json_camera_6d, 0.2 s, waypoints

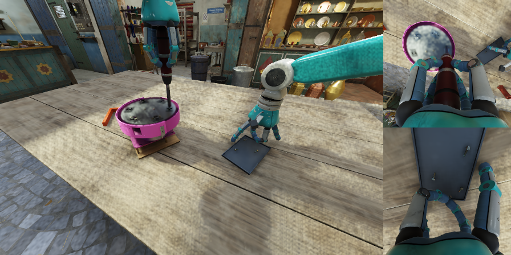R 221 40 446, 0 80 60, -3 -60 80, 0, tips 0 -5 111, 75 0 122, 0 5 110, -82 0 119. L -69 -174 338, -1 81 59, 75 -39 54, 23, tips 0 19 122, 19 0 122, 0 -18 122, -16 0 122. Base. Head 7 37. Camera 321, 0 -80 -60
{"right": {"position": [0.221, 0.040, 0.446], "rotation": [-0.999, 0.023, -0.026, -0.035, -0.596, 0.802], "gripper": 0.000, "thumb": [0.000, -0.005, 0.111], "index": [0.075, 0.000, 0.122], "middle": [0.000, 0.005, 0.110], "ring": [-0.082, 0.000, 0.119]}, "left": {"position": [-0.069, -0.174, 0.338], "rotation": [-0.664, -0.445, 0.601, 0.748, -0.389, 0.538], "gripper": 0.023, "thumb": [0.000, 0.019, 0.122], "index": [0.019, 0.000, 0.122], "middle": [0.000, -0.018, 0.122], "ring": [-0.016, 0.000, 0.122]}, "base": [0.000, 0.000, 0.000], "head": [0.126, 0.640]}

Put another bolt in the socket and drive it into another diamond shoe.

{"right": {"position": [0.221, 0.040, 0.447], "rotation": [-0.999, 0.023, -0.026, -0.035, -0.596, 0.803], "gripper": 0.000, "thumb": [0.000, 0.001, 0.106], "index": [0.075, 0.000, 0.122], "middle": [0.000, -0.005, 0.102], "ring": [-0.085, 0.000, 0.117]}, "left": {"position": [-0.070, -0.170, 0.342], "rotation": [-0.665, -0.444, 0.601, 0.747, -0.385, 0.542], "gripper": 0.008, "thumb": [0.002, -0.004, 0.108], "index": [-0.016, -0.001, 0.097], "middle": [0.007, 0.016, 0.097], "ring": [0.014, -0.001, 0.102]}, "base": [0.000, 0.000, 0.000], "head": [0.124, 0.640]}
